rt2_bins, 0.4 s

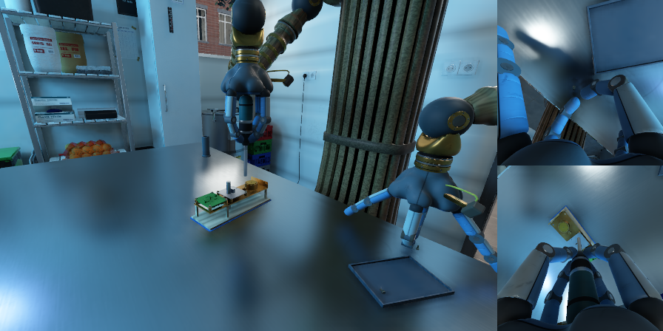R 583 21 226, 1 1 -100, 96 28 1, 24, tips 0 -21 178, 21 1 178, -2 23 178, -22 -1 177. L 370 384 14, 0 0 -100, 99 15 0, 10, tips 0 15 163, 144 0 159, 0 -15 163, -146 0 158. Base. Camera 945 519 345, -57 -76 -32, -80 60 1

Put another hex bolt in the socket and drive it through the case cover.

0 128 128 128 128 128 128 243 128 128 128 128 128 128 128 128 128 128 128 128 127 139 126 128 128 128 238 128 129 128 128 128 128 128 127 128 128 128 128 128 128 128
